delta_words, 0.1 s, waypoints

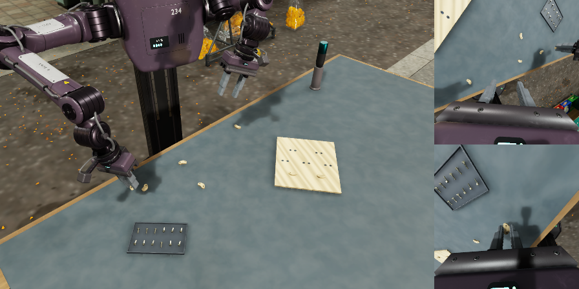R -248 700 679, 26 96 13, -89 19 42, 14. L 31 552 926, -36 92 -17, -83 -40 -39, 44. Base. Camera 772, 0 64 77, 100 1 0

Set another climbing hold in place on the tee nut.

R right 39 up 11 away 17 tipaway 7 cw 6 tipright 9 close 3 L left 4 down 11 near 22 tipnear 4 tipleft 10 B500500500
